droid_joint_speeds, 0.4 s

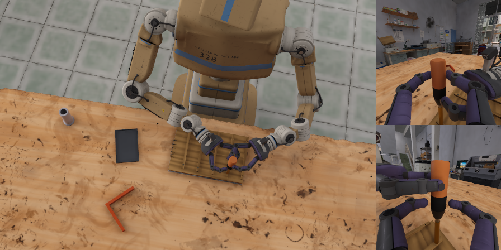R joints 52 16 -79 94 13 -18 138, 509 96 146, 63 78 -2, 78 -63 0, 37, tips 0 -27 131, 0 26 131. L joints 23 23 -11 110 -44 -7 133, 505 93 187, 60 -80 0, -80 -60 0, 23, tips 0 20 145, 0 -19 145. Torso joints 388. Base. Camera 995 -35 1742, -37 -4 -93, -16 99 2

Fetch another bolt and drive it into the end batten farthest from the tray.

[-0.03, -0.01, 0.00, -0.04, 0.06, 0.07, -0.04, 0.70, 0.000, 0.003, 0.000, 0.000, 0.000, 0.000, 0.00, 0.00, 0.00, 0.00, 0.00, 0.00, 0.00, 0.94, 0.000, 0.000, 0.000, 0.000, 0.000, 0.000, 0.000, 0.000, 0.000, 0.000]
